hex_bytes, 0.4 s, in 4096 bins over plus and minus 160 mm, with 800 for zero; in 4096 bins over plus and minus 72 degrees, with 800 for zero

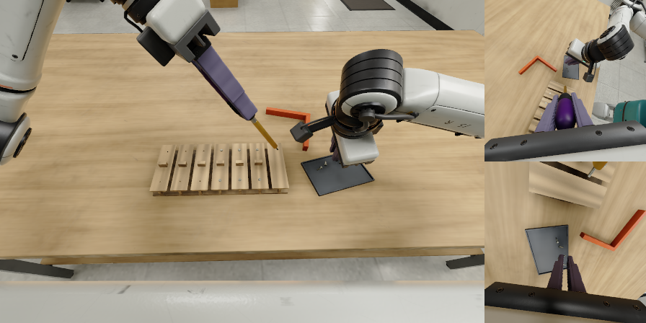R 226 373 289, 29 90 31, -11 -29 95, 10. L -1 213 262, 55 84 0, 44 -29 -85, 31. Base. Camera 417, 0 82 58, 100 0 0

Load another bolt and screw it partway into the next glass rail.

83C7BA7AD8D478CB5FEC5800800800800800800FFF800800800
